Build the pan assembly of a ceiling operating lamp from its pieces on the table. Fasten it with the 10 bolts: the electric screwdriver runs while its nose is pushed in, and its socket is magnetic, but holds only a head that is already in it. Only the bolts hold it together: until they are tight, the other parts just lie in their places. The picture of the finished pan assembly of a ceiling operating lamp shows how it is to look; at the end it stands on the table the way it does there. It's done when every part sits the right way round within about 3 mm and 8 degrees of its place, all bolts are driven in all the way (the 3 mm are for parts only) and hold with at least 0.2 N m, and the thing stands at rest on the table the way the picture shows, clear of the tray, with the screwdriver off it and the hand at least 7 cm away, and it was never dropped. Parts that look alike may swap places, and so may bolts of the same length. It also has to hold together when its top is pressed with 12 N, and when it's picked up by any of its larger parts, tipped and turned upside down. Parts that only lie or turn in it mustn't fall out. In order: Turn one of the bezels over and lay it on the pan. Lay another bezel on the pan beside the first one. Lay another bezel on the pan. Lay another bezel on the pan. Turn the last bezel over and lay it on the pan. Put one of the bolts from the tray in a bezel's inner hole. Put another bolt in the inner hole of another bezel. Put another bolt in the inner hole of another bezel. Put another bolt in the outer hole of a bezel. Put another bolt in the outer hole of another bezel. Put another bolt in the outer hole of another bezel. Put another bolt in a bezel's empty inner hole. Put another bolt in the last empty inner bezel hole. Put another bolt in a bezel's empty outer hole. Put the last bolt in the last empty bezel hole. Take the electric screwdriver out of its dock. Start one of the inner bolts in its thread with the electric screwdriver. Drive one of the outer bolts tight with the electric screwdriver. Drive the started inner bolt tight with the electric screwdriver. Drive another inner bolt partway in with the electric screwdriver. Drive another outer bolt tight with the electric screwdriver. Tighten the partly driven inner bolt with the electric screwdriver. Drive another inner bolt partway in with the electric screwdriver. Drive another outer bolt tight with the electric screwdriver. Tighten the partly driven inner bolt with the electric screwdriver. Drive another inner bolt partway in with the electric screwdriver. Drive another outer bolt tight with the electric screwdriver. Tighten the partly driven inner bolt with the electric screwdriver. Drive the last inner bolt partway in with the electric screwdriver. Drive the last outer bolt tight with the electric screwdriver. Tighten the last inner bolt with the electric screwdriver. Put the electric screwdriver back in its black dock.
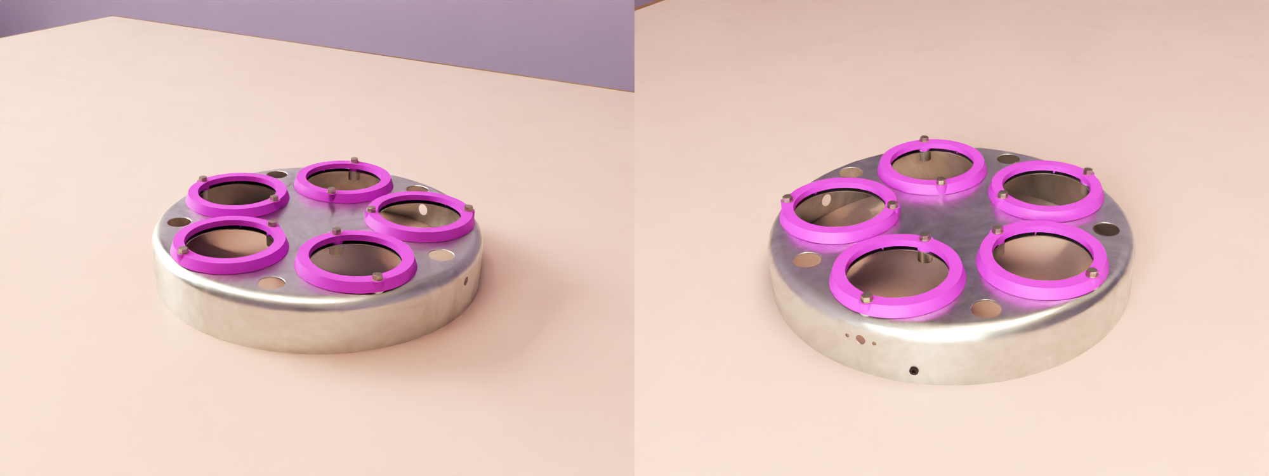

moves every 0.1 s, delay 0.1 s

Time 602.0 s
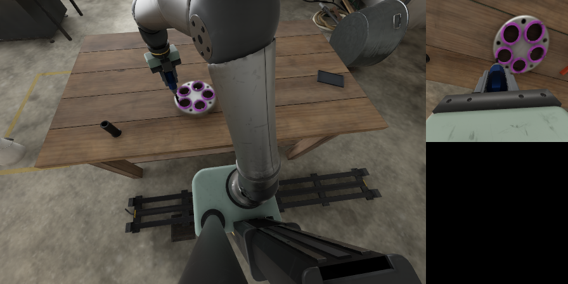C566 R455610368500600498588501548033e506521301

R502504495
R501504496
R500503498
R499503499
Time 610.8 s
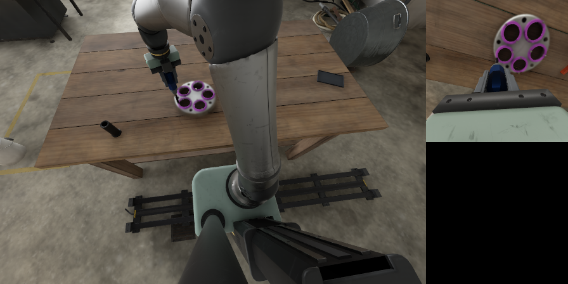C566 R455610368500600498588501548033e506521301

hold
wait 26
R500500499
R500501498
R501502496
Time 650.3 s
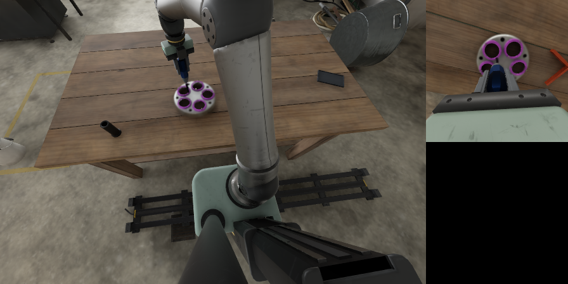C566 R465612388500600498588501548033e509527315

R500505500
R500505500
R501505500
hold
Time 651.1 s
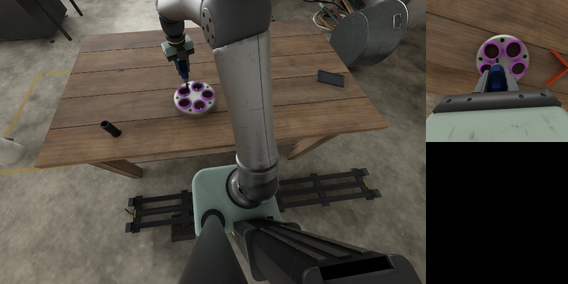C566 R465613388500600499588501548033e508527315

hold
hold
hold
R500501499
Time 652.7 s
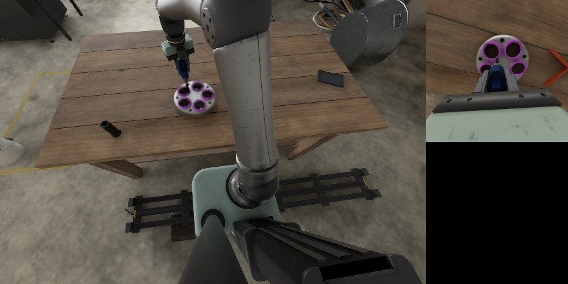C566 R465613388500600499588501548033e508527315

R500503500
R500504500
R500504500
R500504500
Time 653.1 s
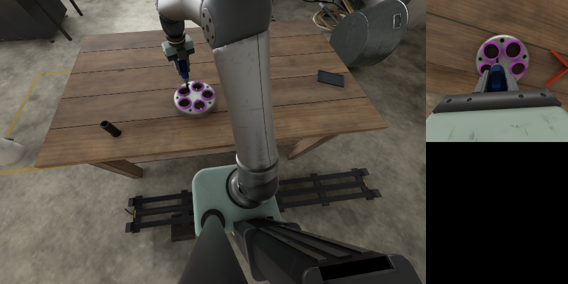C566 R465613389500600499588501548033e508527316

hold
hold
hold
hold
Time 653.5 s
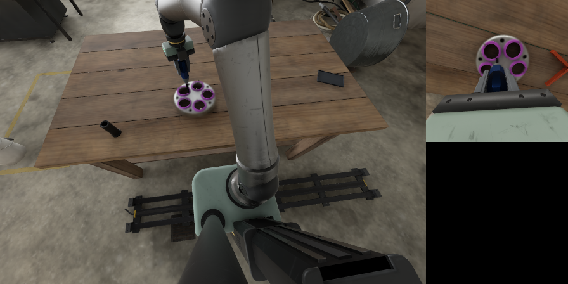C566 R465614389500600499588501548033e508527316

R500504500
hold
hold
hold
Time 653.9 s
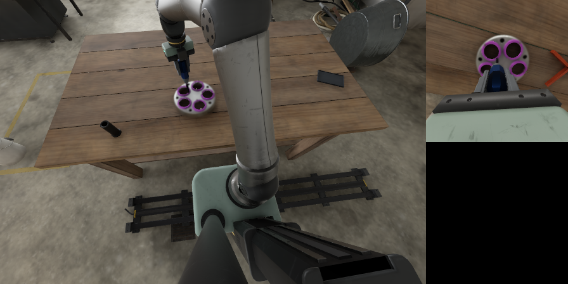C566 R465614389500600499588501548033e508527316

hold
hold
hold
hold
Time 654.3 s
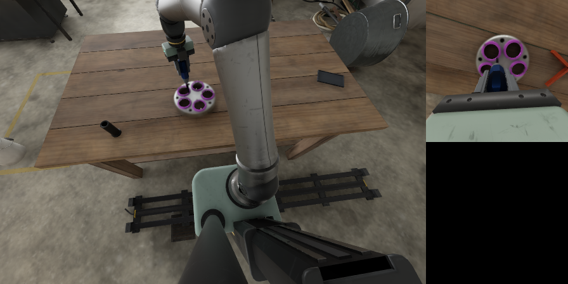C566 R465614389500600498588501548033e508527316

hold
hold
R499503499
hold
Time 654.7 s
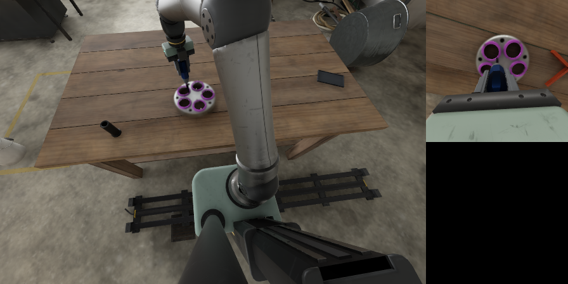C566 R465614389500600499588501548033e508527316

R500502500
R500502500
hold
hold
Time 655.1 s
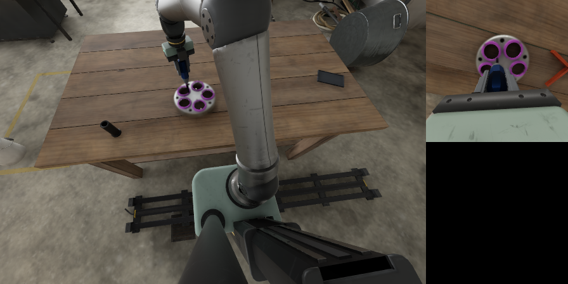C566 R465614389500600499588500548033e508527316

R500501499
R500499499
hold
R500500500
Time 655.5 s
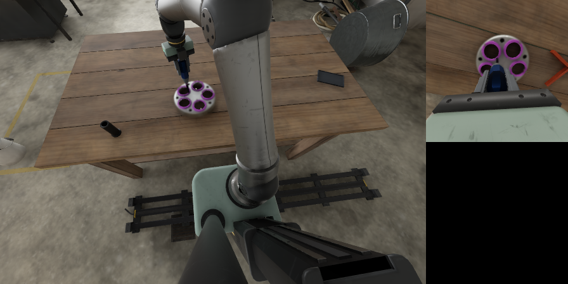C566 R465614388500600499588500548033e508527315

hold
hold
hold
hold
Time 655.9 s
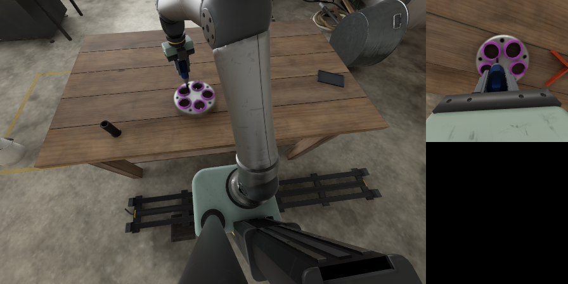C566 R465614388500600499588501548033e508527315

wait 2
R499500499500500499500
R497501498501500498500
R495502496502500495500
R490503494504500491500
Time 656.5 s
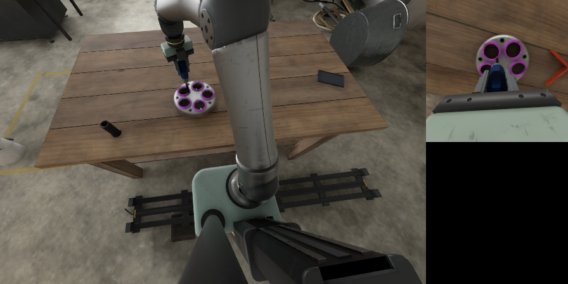C566 R464614388503600500588497548033e507527314

R487504492506500488500
R485505491506500487500
R486507491506500487500
R485508492506500487500
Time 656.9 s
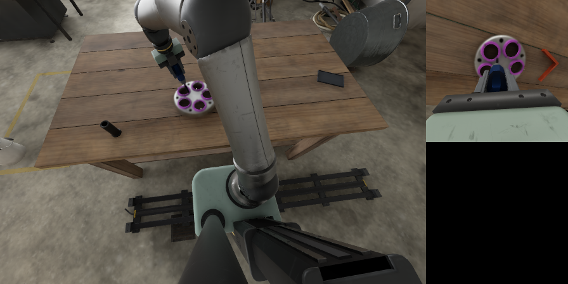C566 R460615385519598510586479547033e500528312

R485508492506500487500
R486508493505501488500
R488507494504500490500
R491505495503500493500
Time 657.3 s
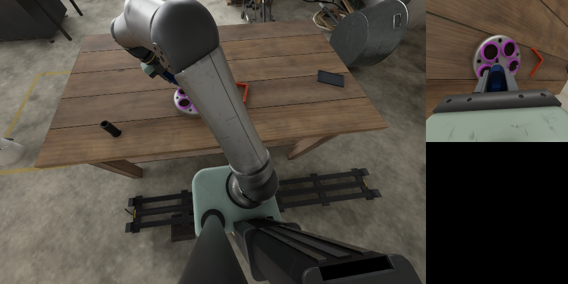C566 R453618382540589520578455543033e489533309

R493501496502500496500
R493495498
R494488502498501502500
R496486509495501508500
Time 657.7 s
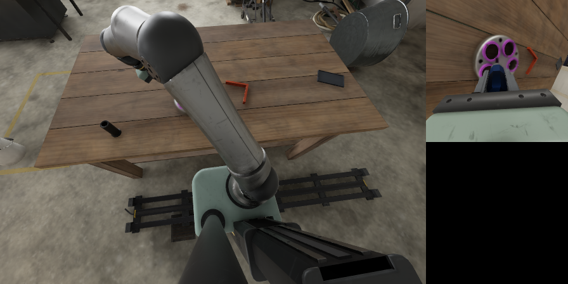C566 R450618380547585523575448542033e484536309

R499486516493500514500
R501487522492500517500
R502489524491500519500
R503492525490500519500
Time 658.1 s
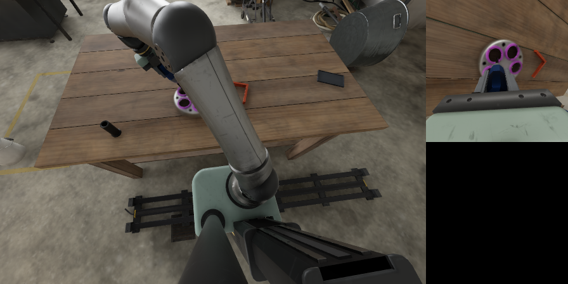C566 R449612386530594514583467545032e490535314

R504493524491500518500
R503496519493500514500
R502498512496500510500
R500500505498499505500
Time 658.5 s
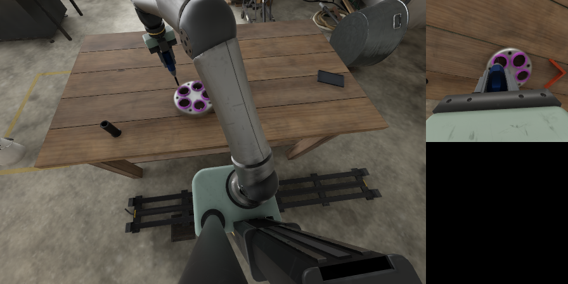C566 R450609397503600500588498548033e500537324

hold
R500500500
hold
hold
hold
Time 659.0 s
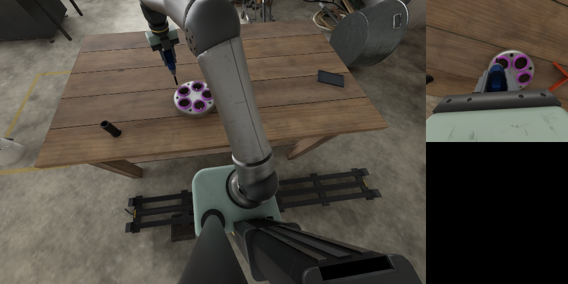C566 R450609398500600499587501548033e500537325

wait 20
R500500498
R500502497
R501503496
R501504495
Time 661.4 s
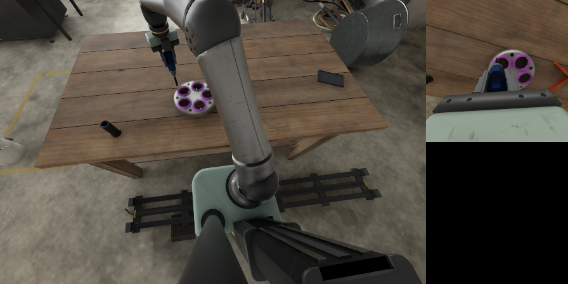C566 R450611396500600499587501548033e500536324

R501504497
R501504499
R501504500
R501504500
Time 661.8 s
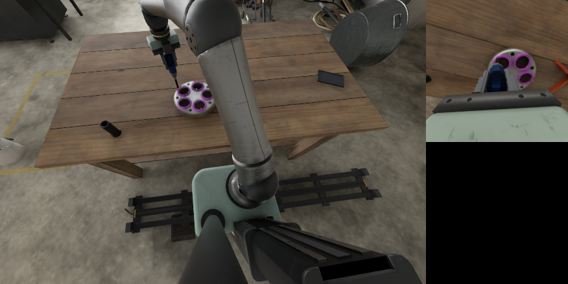C566 R451612396500600499587501548033e500536324

R501504500
R500504500
R500504499
hold
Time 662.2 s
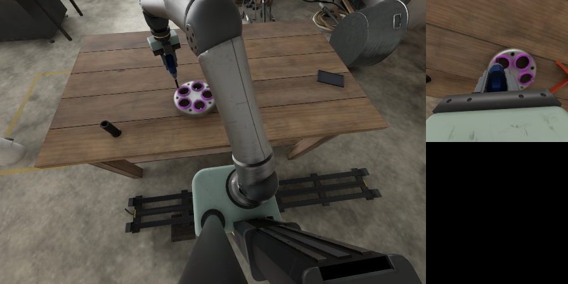C566 R451613396500600499588501548033e501536324

hold
R500504500
hold
hold
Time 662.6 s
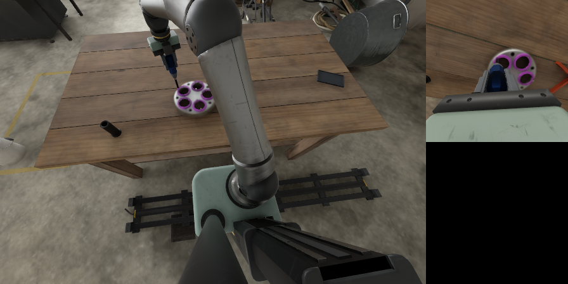C566 R451613396500600499587501548033e500536324

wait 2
R500502500
R500501500
R501501501
R500501501
R500502501
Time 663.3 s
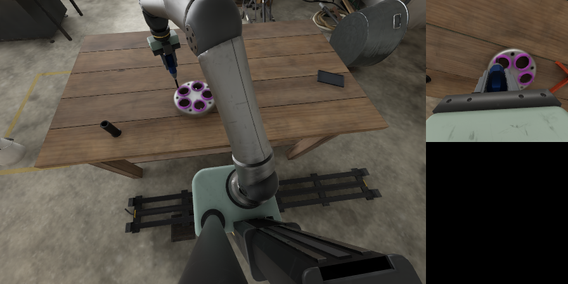C566 R451613396500600499587501548033e501536324

R500502501
hold
hold
hold
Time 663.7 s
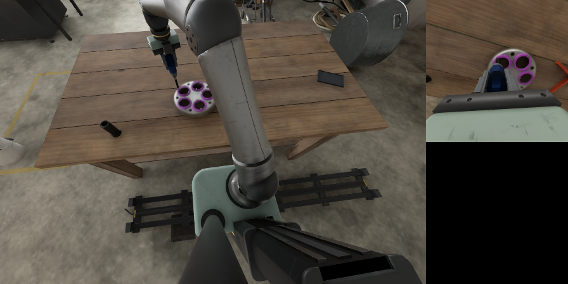C566 R451613396500600498587501548033e500536324

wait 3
R500501500
hold
R500501499
R499503499
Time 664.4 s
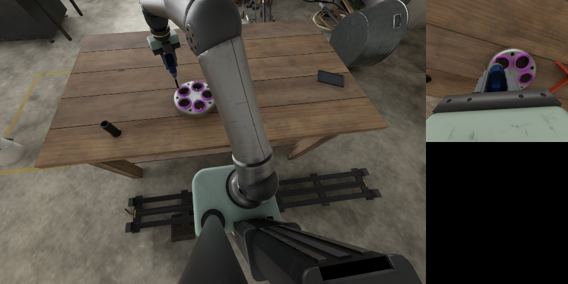C566 R451612396500600498587501548033e500536324

R499504499
R499505500
hold
R500504500
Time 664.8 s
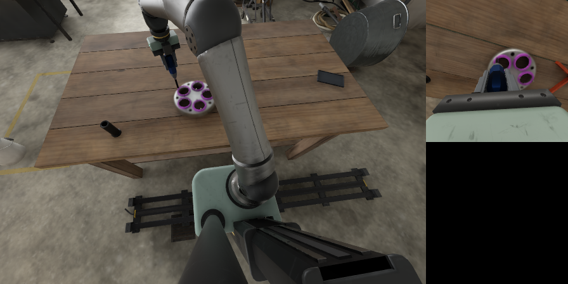C566 R450613396500600499587500548033e500536324

hold
hold
hold
hold
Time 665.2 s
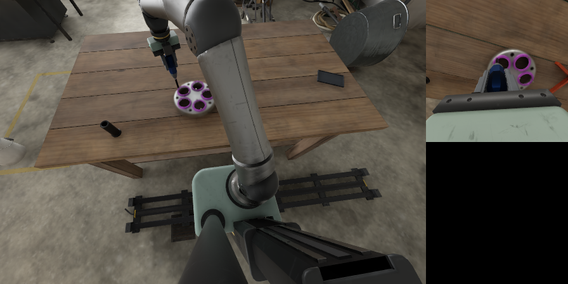C566 R451613396501600500587500548033e500536324

hold
hold
hold
R500501500
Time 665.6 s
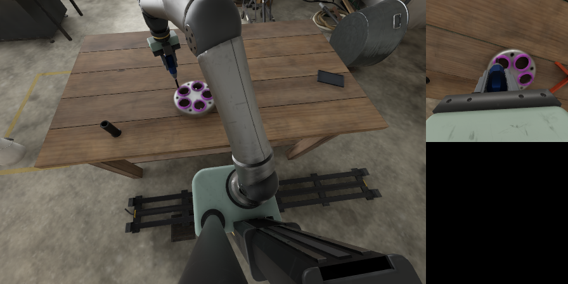C566 R451613396501600500587500548033e500536324

R500500500
R500500500
R500501500
hold
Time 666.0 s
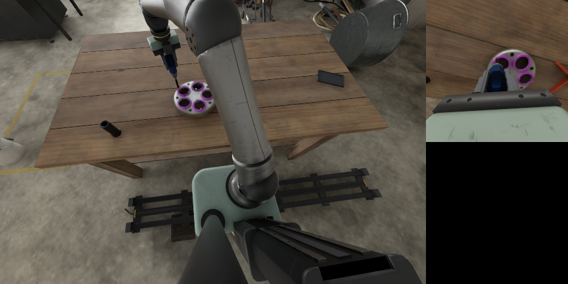C566 R451613396500600499587500548033e500536324

R500501500
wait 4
R500501500
hold
R500502500
R500503500
R500503500
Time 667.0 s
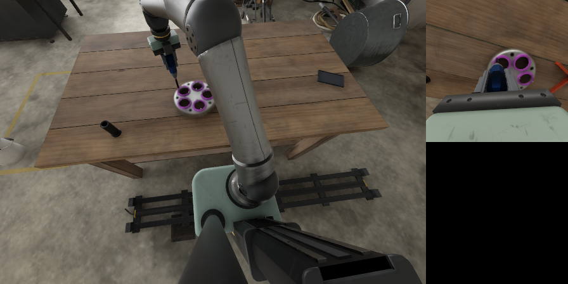C566 R451613396500600499587500548033e500536324

R499503499
R499504499
hold
hold
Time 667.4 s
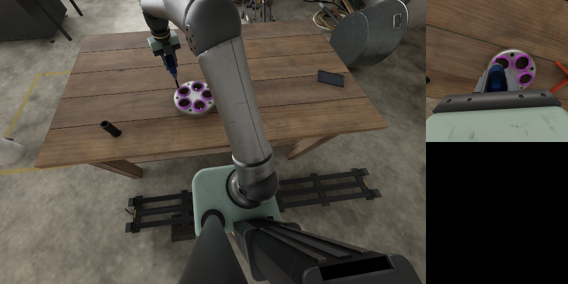C566 R451614396500600499587500548033e500536324

hold
hold
hold
R500503500
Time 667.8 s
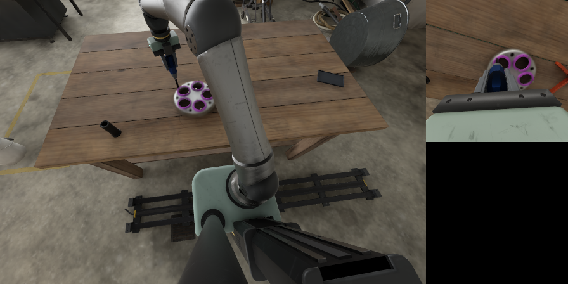C566 R451614396500600499587500548033e500536324

hold
hold
R500503500
hold
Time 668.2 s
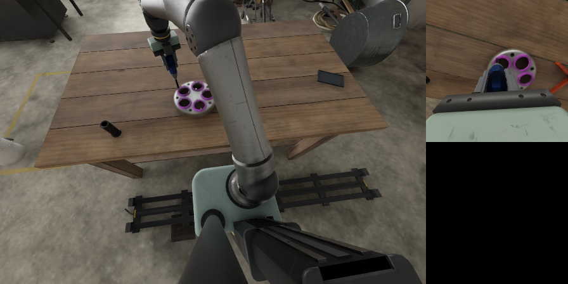C566 R451614396500600499587500548033e500536324

hold
R500503500
hold
hold
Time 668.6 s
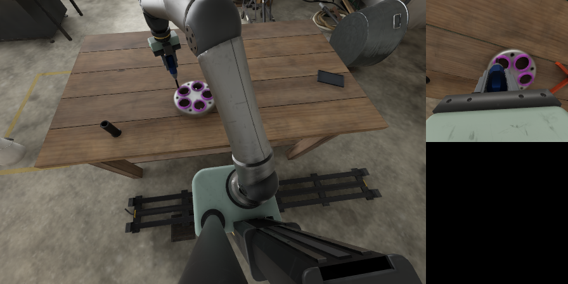C566 R451614396500600499587500548033e500536324

hold
hold
R500502500
hold
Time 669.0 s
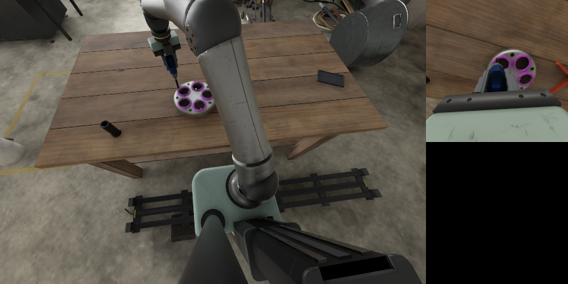C566 R451614396500600499587501548033e500536324

R500503500
hold
R500502500
R500500500
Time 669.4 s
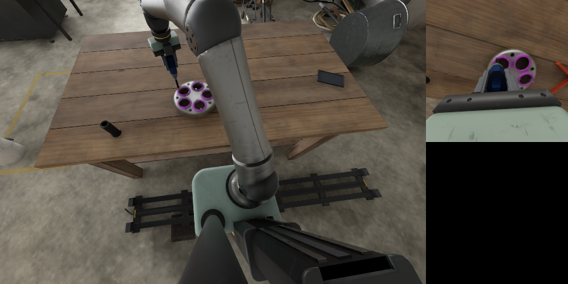C566 R451614396500600499587501548033e500536324

R500499500
hold
hold
hold
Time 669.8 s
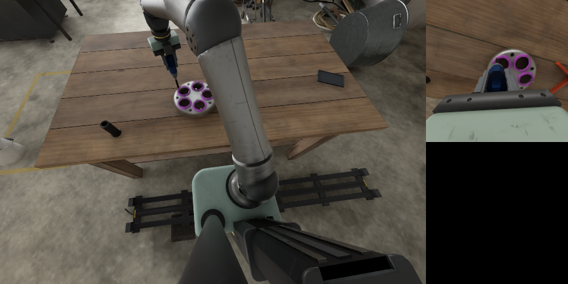C566 R451613396500600499587501548033e500536324

hold
hold
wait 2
R500503499
R500505499
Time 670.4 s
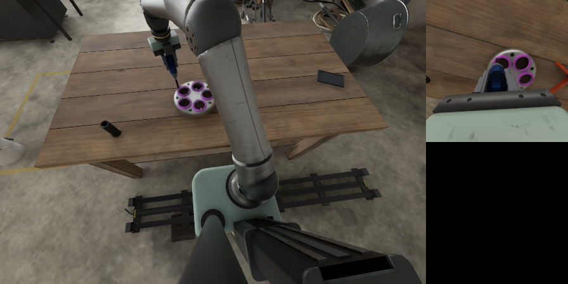C566 R451614396500600499587501548033e500536324

R500506500
R500507500
R500507500
R500507500
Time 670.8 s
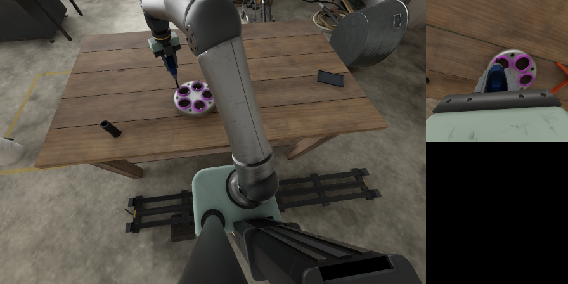C566 R451615396500600499587501548033e500536325

R500508500
R500509500
hold
hold
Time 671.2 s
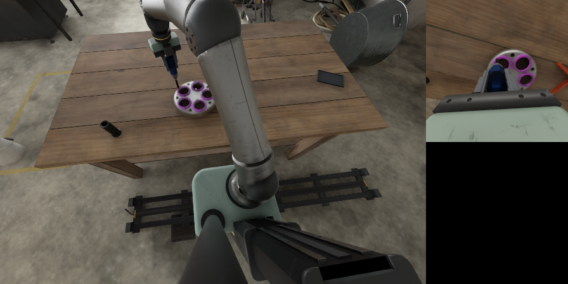C566 R451615397500600499587501548033e500537325

R500509500
hold
R500510500
hold
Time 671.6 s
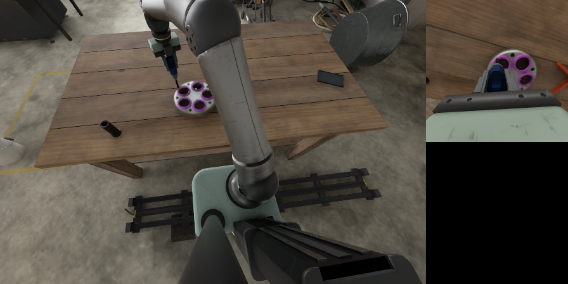C566 R451615397500600499587501548033e500537325

hold
hold
hold
hold
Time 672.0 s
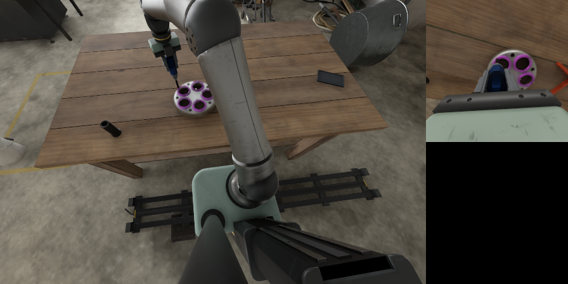C566 R451615397500600499587501548033e500537325

hold
hold
hold
hold
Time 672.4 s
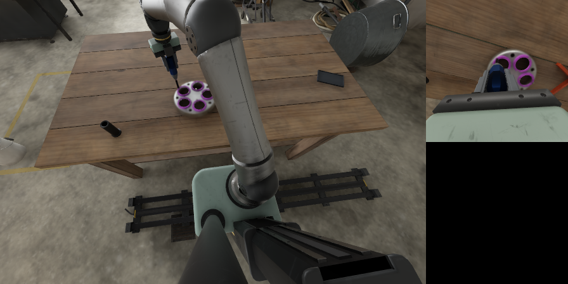C566 R451615397500600499587501549033e500537325

hold
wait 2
R499510499
hold
hold
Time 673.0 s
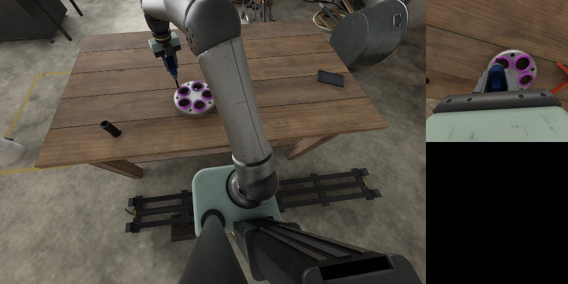C566 R451615397500600499587500548033e500537325

R500510500
hold
hold
hold
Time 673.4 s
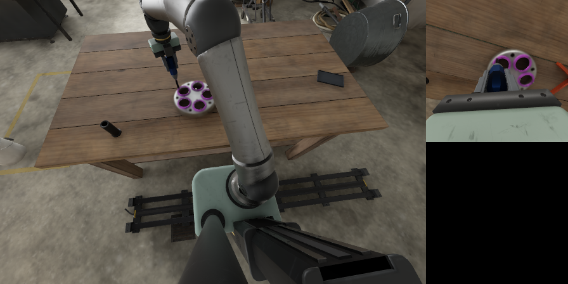C566 R451615397500600499587500548033e500537325

hold
hold
hold
hold
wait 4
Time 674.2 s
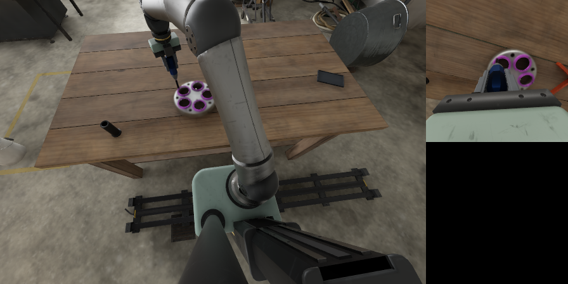C566 R451615397500600499587500548033e500537325

hold
hold
hold
hold
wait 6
